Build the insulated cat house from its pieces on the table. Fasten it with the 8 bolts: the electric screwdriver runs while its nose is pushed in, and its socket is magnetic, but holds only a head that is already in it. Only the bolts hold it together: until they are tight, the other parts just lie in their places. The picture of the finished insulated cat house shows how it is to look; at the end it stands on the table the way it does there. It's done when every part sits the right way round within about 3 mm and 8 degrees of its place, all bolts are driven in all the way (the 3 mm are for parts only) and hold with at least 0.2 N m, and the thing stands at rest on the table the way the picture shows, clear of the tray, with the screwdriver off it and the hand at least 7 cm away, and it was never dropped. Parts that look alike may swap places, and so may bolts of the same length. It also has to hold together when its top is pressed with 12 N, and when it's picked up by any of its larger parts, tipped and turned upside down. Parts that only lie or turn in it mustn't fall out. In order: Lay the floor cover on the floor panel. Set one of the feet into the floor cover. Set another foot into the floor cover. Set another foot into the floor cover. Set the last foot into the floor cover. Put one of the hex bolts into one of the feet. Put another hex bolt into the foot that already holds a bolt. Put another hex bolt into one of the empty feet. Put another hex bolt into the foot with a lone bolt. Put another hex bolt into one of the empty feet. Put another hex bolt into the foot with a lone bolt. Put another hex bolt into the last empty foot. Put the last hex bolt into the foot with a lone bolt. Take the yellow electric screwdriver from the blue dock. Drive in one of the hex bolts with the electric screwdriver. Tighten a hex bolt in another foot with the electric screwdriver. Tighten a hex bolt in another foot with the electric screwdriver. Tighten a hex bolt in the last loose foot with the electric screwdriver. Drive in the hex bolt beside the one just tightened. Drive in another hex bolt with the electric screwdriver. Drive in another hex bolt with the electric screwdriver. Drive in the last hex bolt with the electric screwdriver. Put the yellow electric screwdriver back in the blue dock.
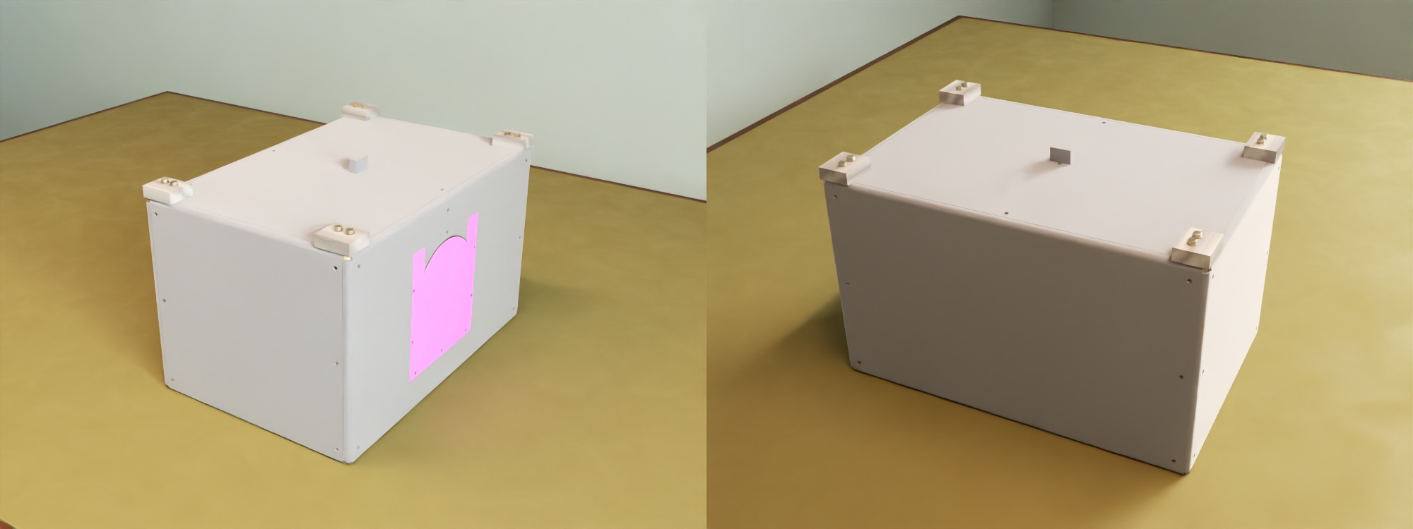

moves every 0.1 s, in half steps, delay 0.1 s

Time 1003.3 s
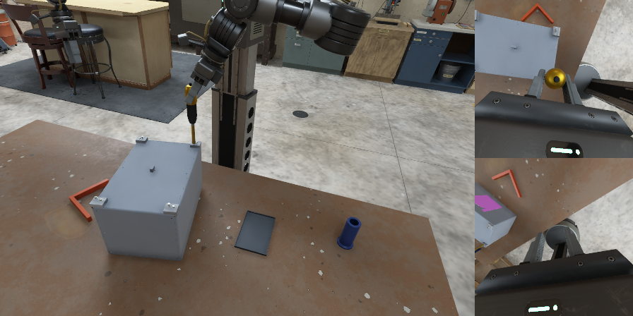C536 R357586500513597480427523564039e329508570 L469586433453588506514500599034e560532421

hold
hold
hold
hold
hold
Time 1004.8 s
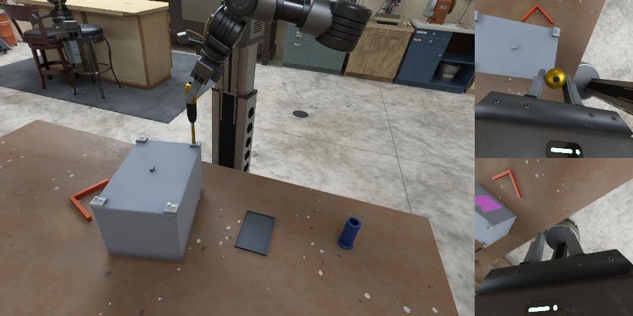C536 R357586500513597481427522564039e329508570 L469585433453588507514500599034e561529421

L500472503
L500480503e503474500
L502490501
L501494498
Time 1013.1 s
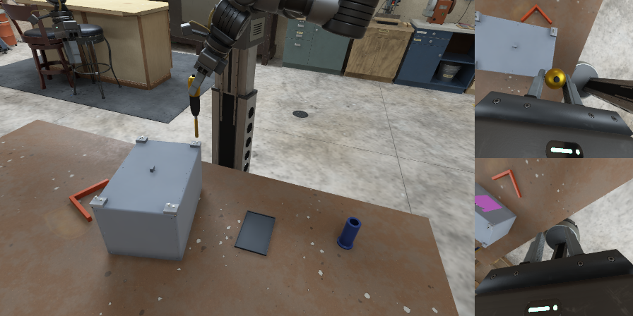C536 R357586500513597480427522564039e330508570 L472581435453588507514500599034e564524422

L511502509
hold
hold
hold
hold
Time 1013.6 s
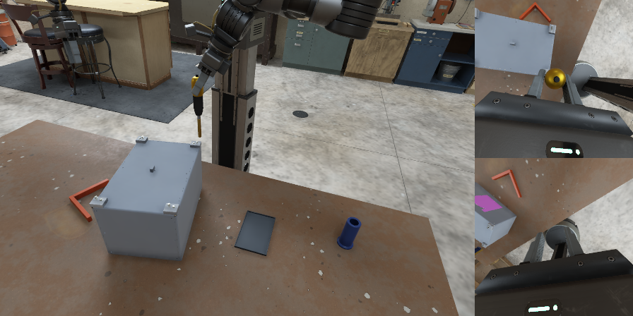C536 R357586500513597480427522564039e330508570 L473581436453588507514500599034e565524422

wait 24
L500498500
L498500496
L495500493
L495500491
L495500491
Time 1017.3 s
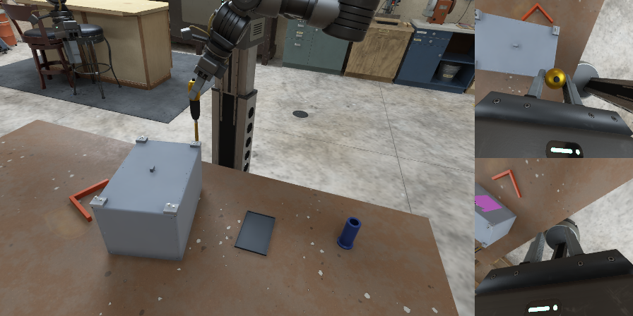C536 R357586500513597480427522564039e330508570 L471583433453588507515500599034e564526422

hold
L500500500
hold
hold
L500500500
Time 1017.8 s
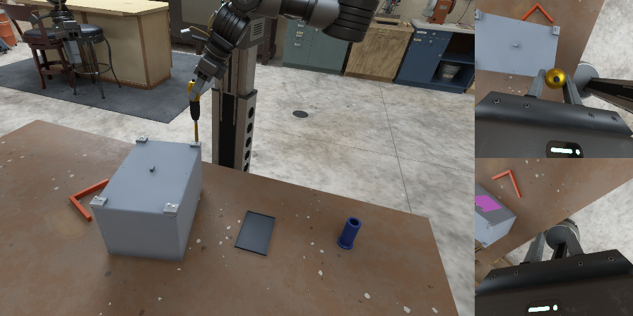C536 R357586500513597480427522564039e330508570 L471583433453588507514500599034e564526422

hold
L500498500
hold
hold
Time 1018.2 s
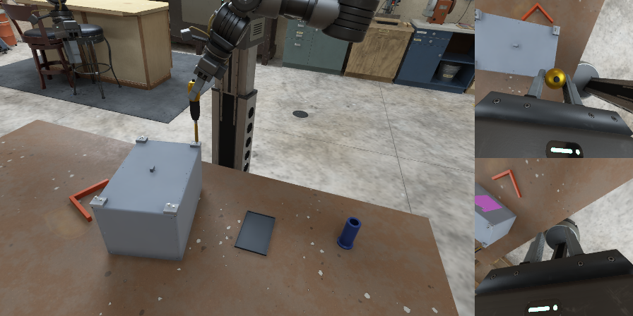C536 R357586500513597480427522564039e330508570 L471583433453588507514500599034e563526422

hold
hold
L502498501
hold
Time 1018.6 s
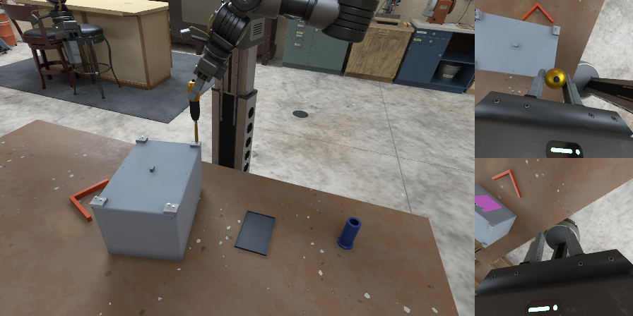C536 R357586500513597480427522564039e330508570 L471583433453588507514500599034e563526422

hold
hold
hold
hold
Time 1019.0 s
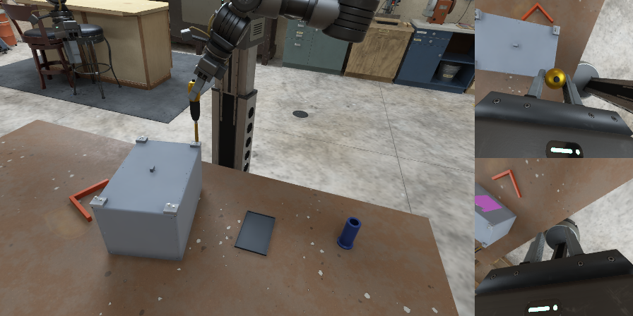C536 R357586500513597480427522564039e330508570 L471583433453588507514500599034e564526422

hold
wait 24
L500498503499508502500
L500500503499522502500
L500500503500534500500
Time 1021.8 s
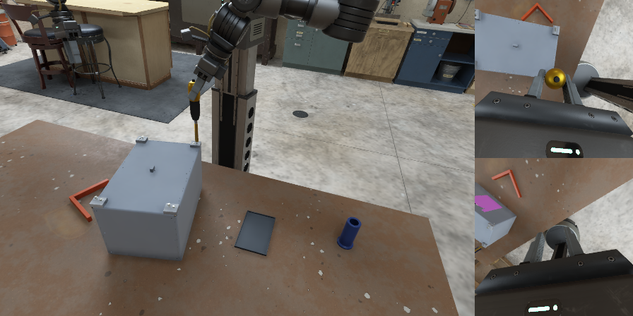C536 R357586500513597480427522564039e330508570 L471583433453588508518500598034e564526422

L499500502500538500500
L500500503500538500500
L500500503500538500500
hold
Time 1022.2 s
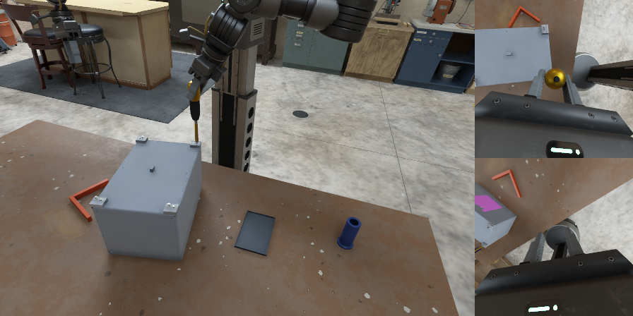C536 R357586500513597480427522564039e330508570 L471583433458588521544500590034e561526421

L500500500499494502500
L501500498499470502500
L501500498500462503500
L500500497502460501500
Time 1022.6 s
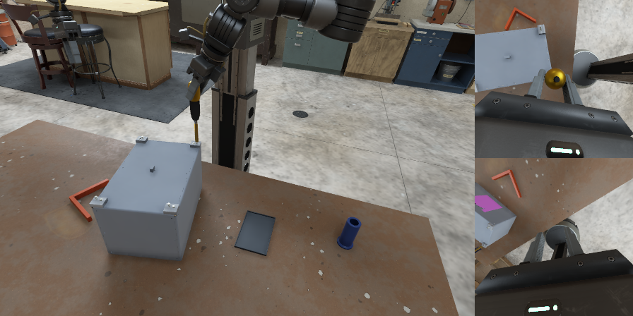C536 R357586500513597480427522564039e330508570 L471584433456588517538500593034e563526422

L500498497500460500500
L498496499500470500500
L500496500500486500500
hold
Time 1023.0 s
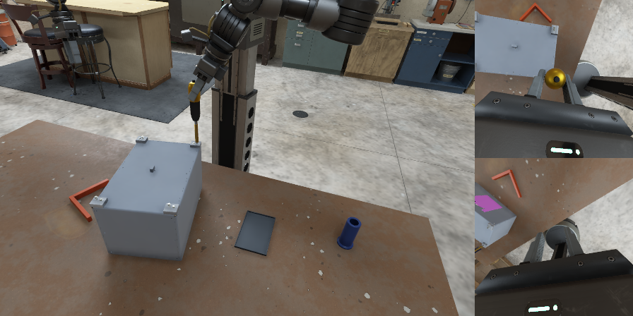C536 R357586500513597480427522564039e330508570 L471584433453588507515500599034e564527422

L500496500
hold
hold
hold
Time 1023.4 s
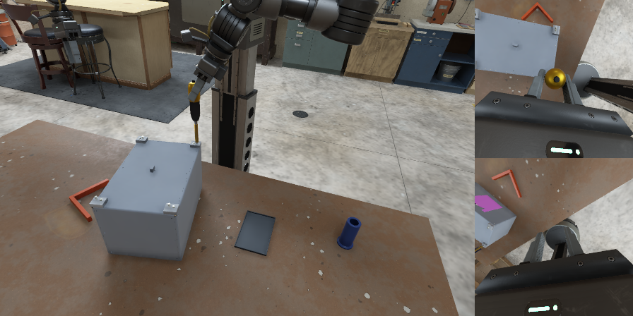C536 R357586500513597480427522564039e330508570 L471584433453588507515500599034e563527422

hold
hold
hold
hold
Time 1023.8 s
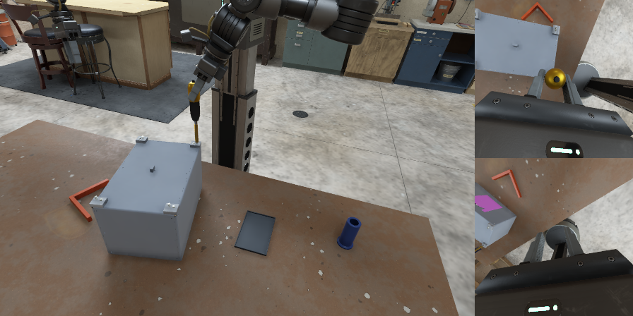C536 R357586500513597480427522564039e330508570 L471584433454588507515500599034e563527422

hold
hold
hold
hold
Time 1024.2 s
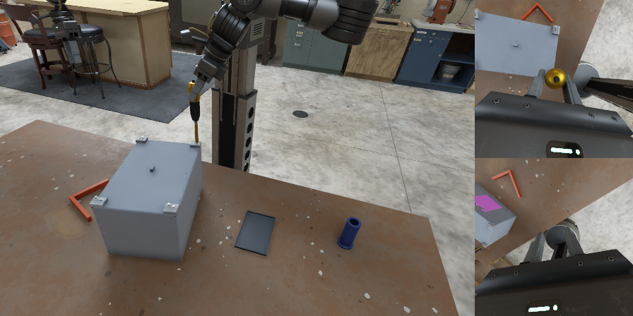C536 R357586500513597480427522564039e330508570 L471584433454588507515500599034e563527422

hold
hold
hold
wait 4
L502502501
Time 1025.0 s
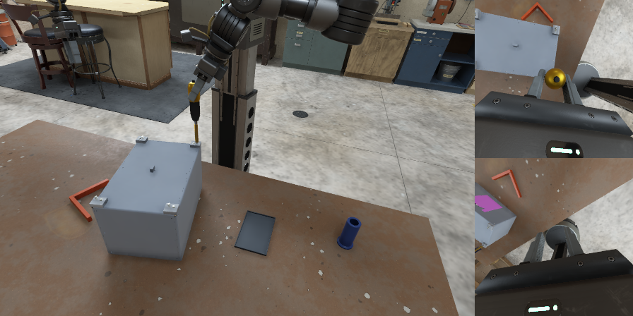C536 R357586500513597480427522564039e330508570 L471584433454588507515500599034e563527422

L502506501
L502512501
L500514500
hold
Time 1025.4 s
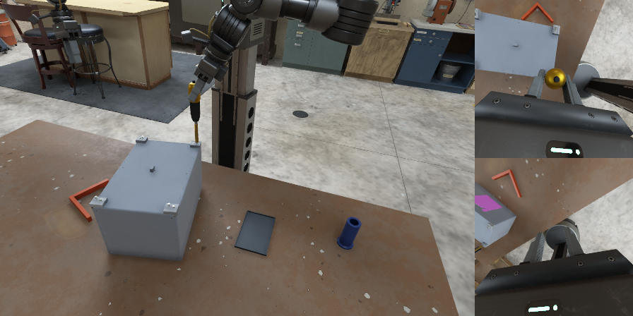C536 R358586500513597480427523564039e330508570 L471585433453588507515500599034e564528422

hold
hold
hold
hold
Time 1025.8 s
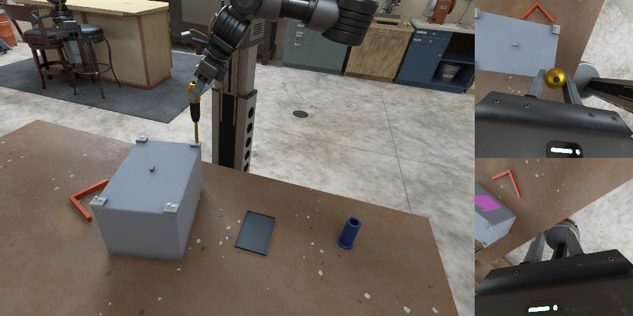C536 R357586500513597480427523564039e330508570 L471585433453588507515500599034e564528422

hold
hold
hold
hold
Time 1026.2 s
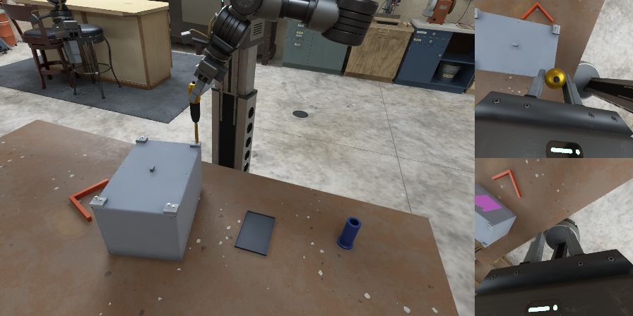C536 R357586500513597480427522564039e330508570 L471585433453588507515500599034e564528422

L500508500e497528500
hold
L500510500
hold
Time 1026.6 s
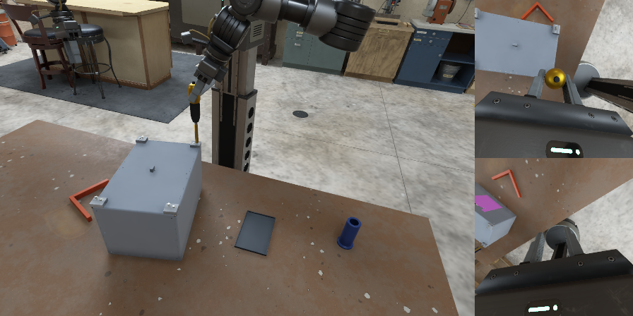C536 R357586500513597480427523564039e330509570 L471585433453588507515500599034e563531422

hold
hold
L500510500
hold
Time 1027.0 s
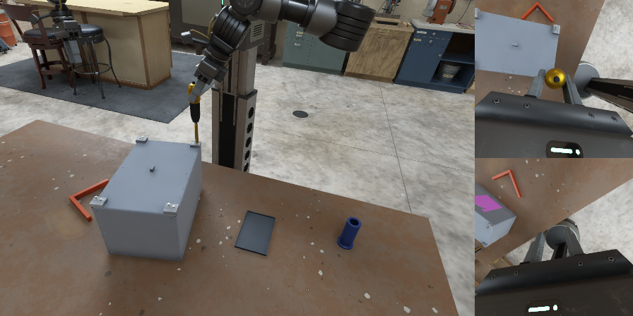C536 R357586500513597480427523564039e330509570 L471585433453588507515500599034e563531422

hold
hold
L500510500
hold
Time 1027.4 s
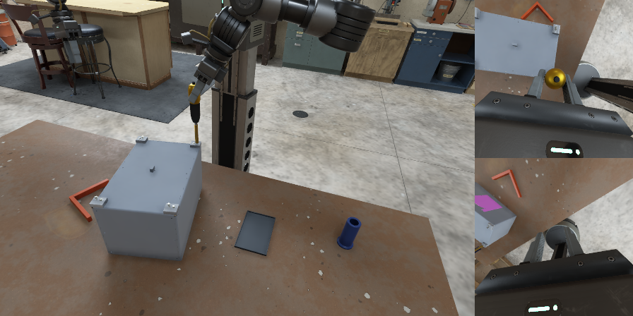C536 R358586500513597480427522564039e330509570 L471585433453588507515500599034e563531422

hold
hold
L500510500
hold
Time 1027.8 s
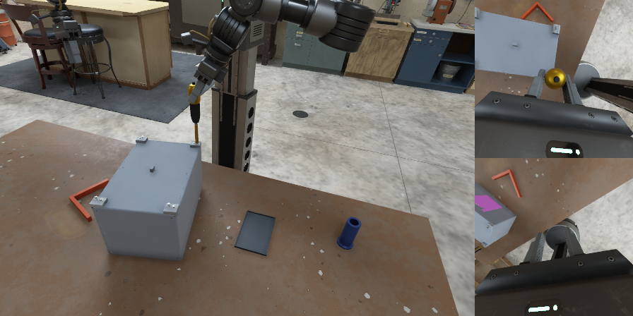C536 R357586500513597480427522564039e330509570 L471585433453588507515500599034e563531422

hold
L500510500
hold
hold
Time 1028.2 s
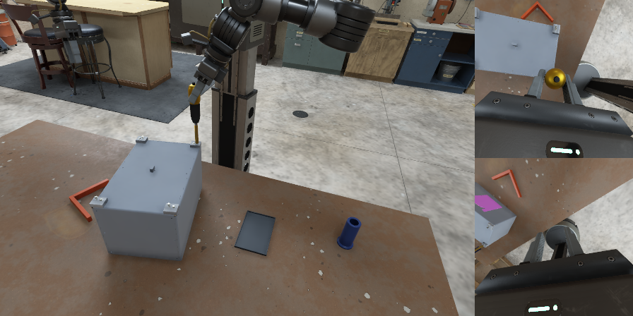C536 R358586500513597480427522564039e330509570 L471586433453588507515500599034e563531422

hold
hold
L500510500
hold
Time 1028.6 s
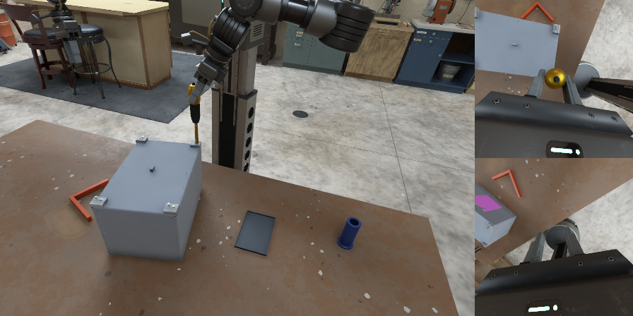C536 R357586500513597480427523564039e330509570 L471586433453588507515500599034e563531422

hold
L500510500
hold
hold
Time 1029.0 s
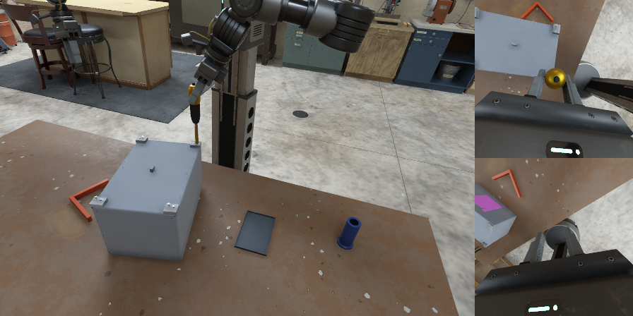C536 R358586500513597480427522564039e330509570 L471586433453588507515500599034e563531422

L500510500
hold
hold
hold
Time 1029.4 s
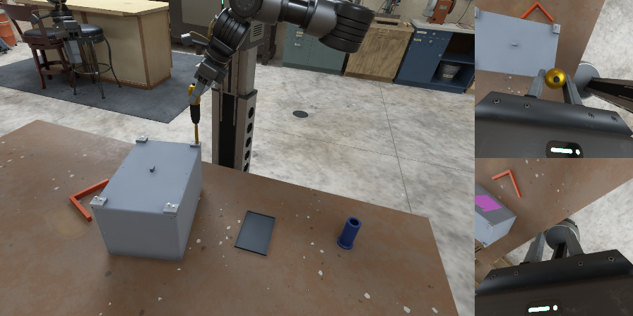C536 R358586500513597480427523564039e330509570 L471586433453588507515500599034e563531422

L500510500
hold
hold
L500510500
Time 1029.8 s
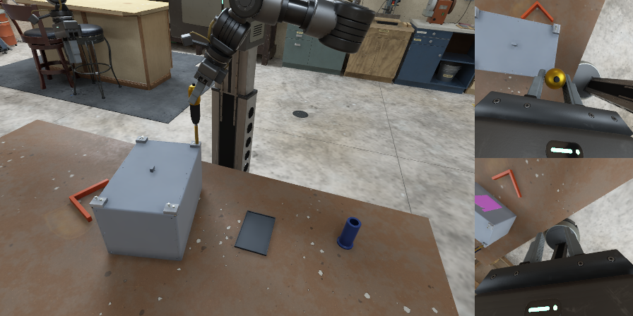C536 R358586500513597480427522564039e330509570 L471586433453588507515500599034e563531422

hold
hold
hold
hold
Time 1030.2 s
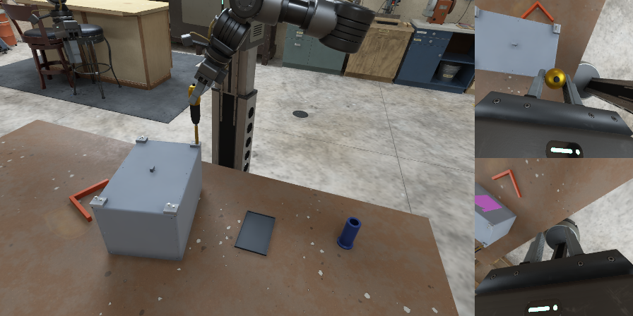C536 R358586500513597480427522564039e330509570 L471586433453588507514500599034e563531422

L500510500
hold
hold
L500510500
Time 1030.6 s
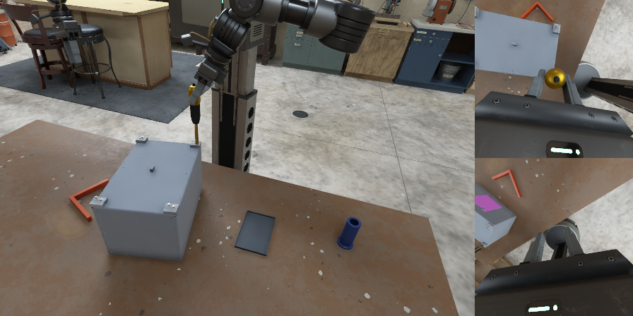C536 R358586500513597480427523564039e330509570 L471586433453588507515500599034e563532422

hold
hold
hold
L500504500
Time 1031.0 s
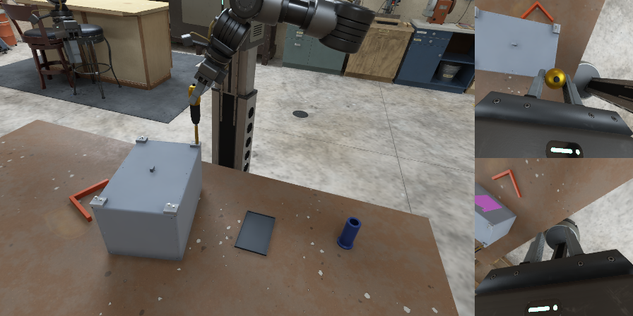C536 R358586500513597480427523564039e330509570 L471586433453588507515500599034e563532422

L500498500e503488500
L500492500
L500486500e503478500
L500478500
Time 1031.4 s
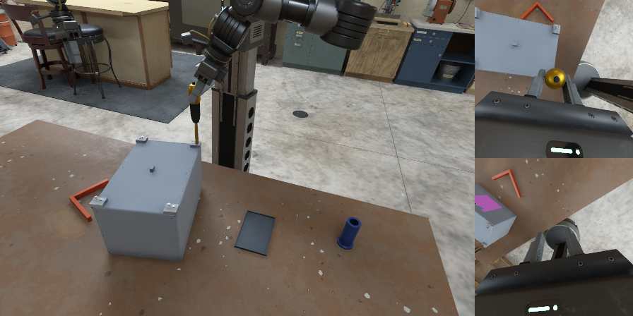C536 R357586500513597480427522564039e330510571 L471585433453588507515500599034e563529422

L502474501
L500480503
L500486503
hold
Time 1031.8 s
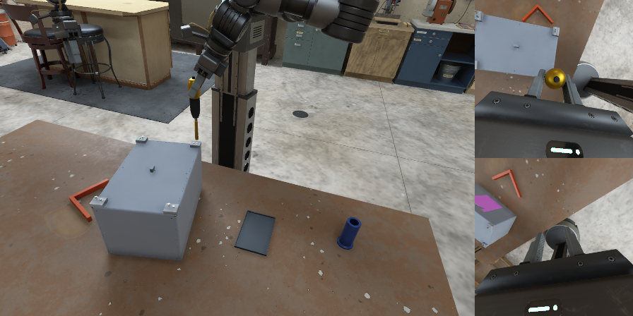C536 R357586500513597480427523564039e330510571 L471581433453588507515500599034e563526422

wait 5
L500498500
hold
hold
hold
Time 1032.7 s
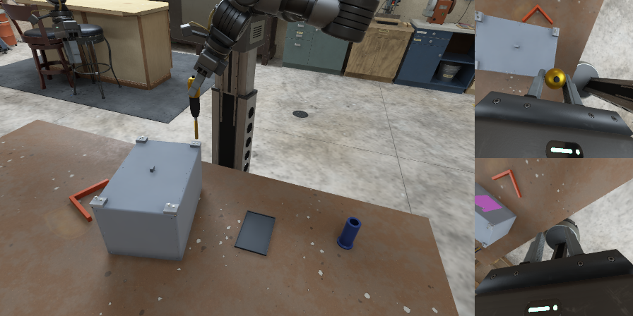C536 R357586500513597480427522564039e330510571 L471581433453588507515500599034e563526422

hold
hold
hold
hold
hold
hold
hold
L500498500500498500500
hold
hold
L502498501
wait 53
L497498500500502500500
L490496502
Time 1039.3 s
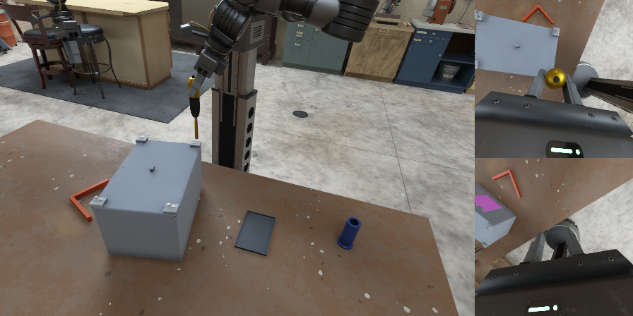C536 R357586500513597480427522564039e330510571 L471581433453588507514500599034e563526422

L475496505500506500500
L457496508500510500500
L432496513500516500500e432478485
L411498517499522502500
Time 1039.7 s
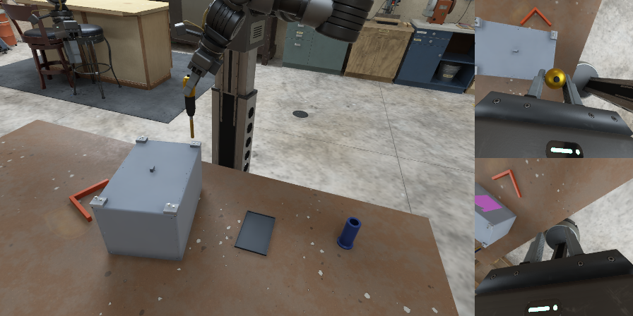C536 R358586500513597480427522564039e330510571 L465580434454588510520500598034e554524420

L397500518499526502500
L392504520499526502500e386496493
Re500502500 L398502516499524502500
L413500514499522502500e410494505
